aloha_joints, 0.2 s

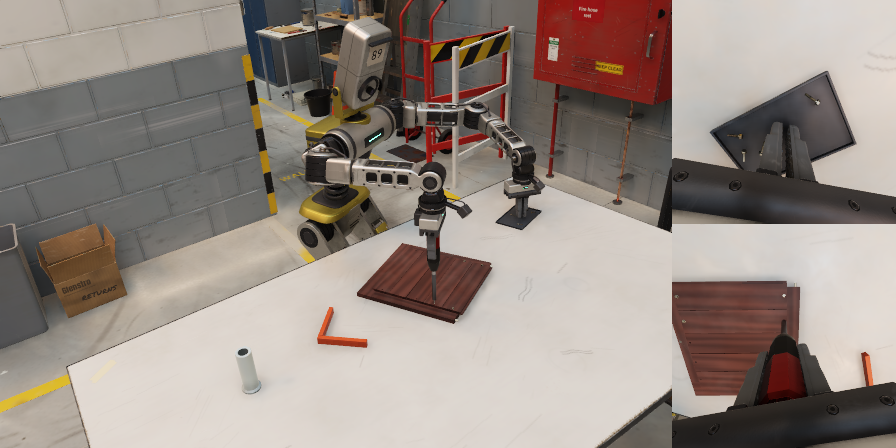R joints 119 50 -122 73 -70 88 2, 514 -368 194, -1 0 -100, 28 -96 0, 32. L joints 85 34 -98 71 -91 77 -9, 545 210 22, 2 -1 -100, -73 -68 0, 6. Torso joints 323. Base. Camera 1095 -1466 982, -55 68 -49, 81 58 -11
[1.477, 0.590, -1.706, 1.248, -1.583, 1.344, -0.153, 0.06, 2.081, 0.865, -2.122, 1.276, -1.219, 1.534, 0.031, 0.29, 0.323, 0.000, 0.000, 0.000]

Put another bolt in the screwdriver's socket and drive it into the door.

[1.468, 0.588, -1.708, 1.246, -1.589, 1.334, -0.152, 0.07, 2.084, 0.871, -2.121, 1.276, -1.221, 1.535, 0.028, 0.00, 0.323, 0.000, 0.000, 0.000]
